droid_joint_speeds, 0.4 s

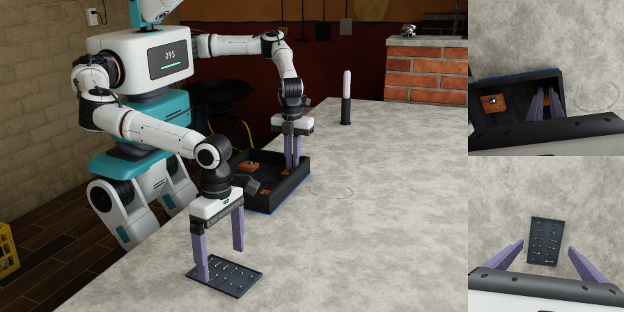R joints 85 45 -98 50 -86 79 11, 577 -441 46, 0 0 -100, -10 -99 0, 118. L joints 91 23 -108 82 -86 73 -32, 511 116 39, 0 1 -100, 100 -1 0, 14. Torso joints 323. Base. Camera 1050 -1151 637, -48 80 -38, 87 49 -5

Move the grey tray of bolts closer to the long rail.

[-0.07, -0.03, 0.00, -0.03, 0.00, -0.06, 0.00, 0.08, 0.00, 0.00, 0.00, 0.00, 0.00, 0.00, 0.00, 0.89, 0.000, 0.000, 0.000, 0.000]
